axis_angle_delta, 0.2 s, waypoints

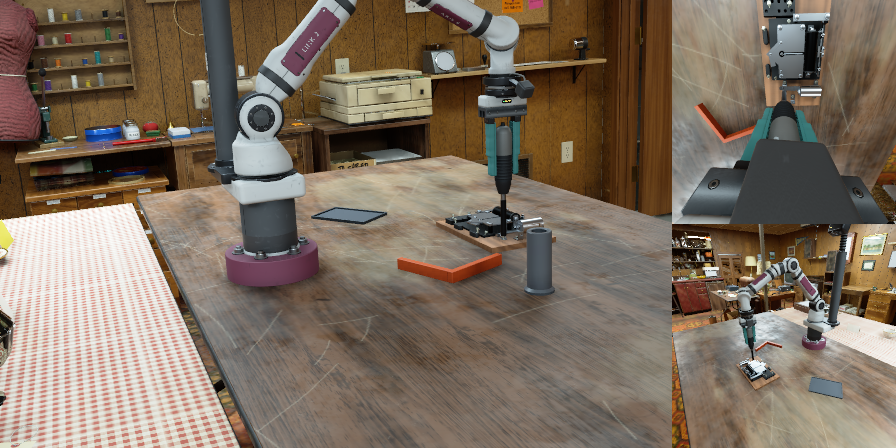R 445 -65 150, -1 -1 -100, 99 -10 -1, 32. Camera -315 -1402 450, 29 92 -25, 95 -32 -7

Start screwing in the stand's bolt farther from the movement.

position: 0.1 -0.1 -0.1; rotation: 0.45 -0.83 -0.33 0.9; gripper: 0.0
